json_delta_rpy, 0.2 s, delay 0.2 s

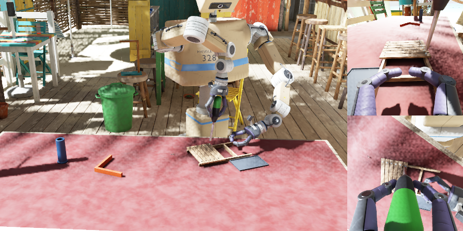R 281 -129 180, -1 -15 -99, -1 99 -15, 28, tips 0 -24 145, 0 21 146. L 354 -76 53, -9 -93 -34, -100 9 0, 12, tips 0 15 130, 0 -14 130. Base. Camera 1655 -1027 828, -83 41 -37, 44 90 0

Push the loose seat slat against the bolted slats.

{"right": {"position": {"x": -0.3, "y": 0.4, "z": -2.4}, "grip": 0.11}}
